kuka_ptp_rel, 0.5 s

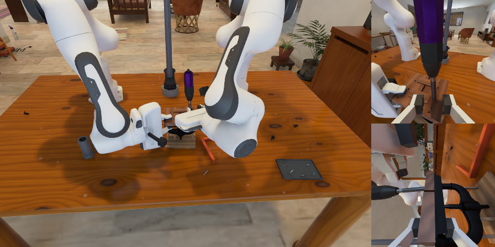R joints 1 37 18 124 79 82 -69, 446 -10 133, -39 92 0, 0 0 -100, 34. L joints 5 39 12 97 38 112 31, 468 90 208, -91 -38 -16, -38 93 -2, 28. Camera 1118 3 669, -78 6 -63, 7 100 1

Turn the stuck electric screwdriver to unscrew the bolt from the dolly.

R: GRIP(0.0)
